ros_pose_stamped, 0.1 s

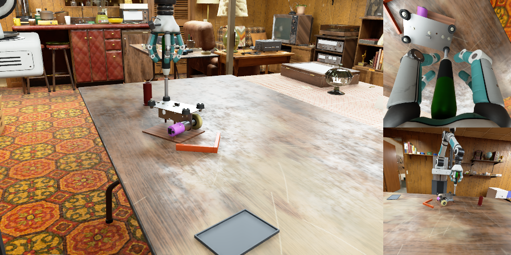R 573 195 254, -3 -1 -100, 18 98 -2, 56, tips 0 -36 146, 34 -11 146, 21 29 147, -21 29 146, -34 -11 147. Base. Camera 171 -961 437, 38 86 -35, 92 -40 0
pose: {position: {x: 0.5733, y: 0.1955, z: 0.2543}, orientation: {x: -0.091, y: -0.996, z: 0.009, w: 0.015}}
gripper: {position: 0.0559}
thumb: {thumb_x: 0.0000, thumb_y: -0.0363, thumb_z: 0.1464}
index: {index_x: 0.0342, index_y: -0.0113, index_z: 0.1463}
middle: {middle_x: 0.0207, middle_y: 0.0290, middle_z: 0.1466}
ring: {ring_x: -0.0212, ring_y: 0.0291, ring_z: 0.1464}
little: {little_x: -0.0343, little_y: -0.0112, little_z: 0.1467}
base: {forward: 0.0000, left: 0.0000, turn_left: 0.000}

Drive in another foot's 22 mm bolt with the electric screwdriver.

pose: {position: {x: 0.5738, y: 0.1949, z: 0.2545}, orientation: {x: -0.091, y: -0.996, z: 0.009, w: 0.015}}
gripper: {position: 0.0546}
thumb: {thumb_x: 0.0000, thumb_y: -0.0353, thumb_z: 0.1464}
index: {index_x: 0.0343, index_y: -0.0106, index_z: 0.1462}
middle: {middle_x: 0.0202, middle_y: 0.0275, middle_z: 0.1465}
ring: {ring_x: -0.0207, ring_y: 0.0287, ring_z: 0.1463}
little: {little_x: -0.0328, little_y: -0.0107, little_z: 0.1467}
